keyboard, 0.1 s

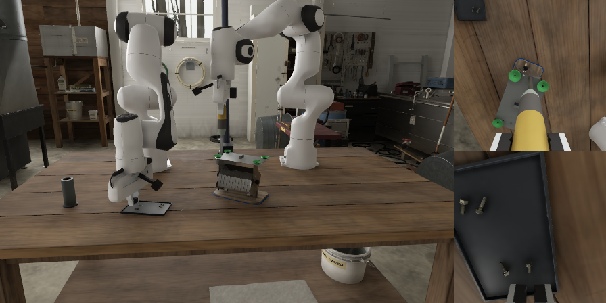R -311 437 964, 0 100 0, -31 0 -95, 7. L -18 157 1143, -1 100 0, 12 0 99, 32. Camera 473, 0 27 96, 100 -1 0

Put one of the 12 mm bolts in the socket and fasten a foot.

R> f4 z2 L> x31
